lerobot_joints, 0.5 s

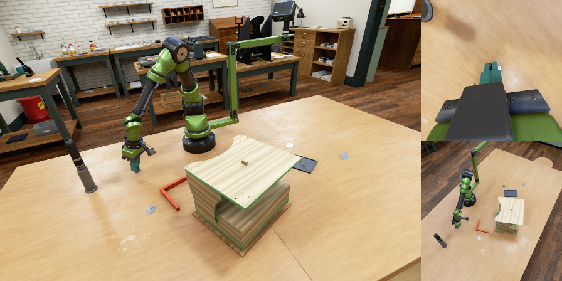R joints 21 26 -47 129 4 31 46, 113 -324 802, -16 -20 -97, -79 61 0, 3. Camera 957 -238 1350, -83 26 -50, 35 93 -9
{"j1.pos": 21.1, "j2.pos": 26.1, "j3.pos": -46.6, "j4.pos": 128.7, "j5.pos": 4.2, "j6.pos": 30.6, "j7.pos": 45.9, "grip.pos": 3}

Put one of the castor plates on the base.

{"j1.pos": -1.8, "j2.pos": 11.7, "j3.pos": -52.9, "j4.pos": 127.4, "j5.pos": -15.6, "j6.pos": 42.5, "j7.pos": 46.8, "grip.pos": 0}
